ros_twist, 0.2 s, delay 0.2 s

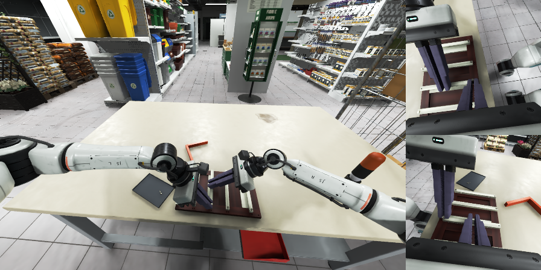R 470 -7 38, 2 75 -66, 100 -2 1, 7. L 390 3 38, -1 -46 -89, -100 2 0, 6. Base. Head 4 38. Camera 155 6 533, 79 6 -61, 7 -100 0

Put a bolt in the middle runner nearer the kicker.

right_twist: {linear: {x: 0.000, y: 0.000, z: 0.000}, angular: {x: 0.00, y: 0.00, z: 0.00}}
right_gripper: {position: 0.009}
left_twist: {linear: {x: 0.004, y: 0.011, z: -0.011}, angular: {x: -0.48, y: 0.00, z: 0.00}}
left_gripper: {position: 0.000}
cmd_vel: {linear: {x: 0.000, y: 0.000}, angular: {z: 0.00}}
head: {pan: 0.00, tilt: 0.00}
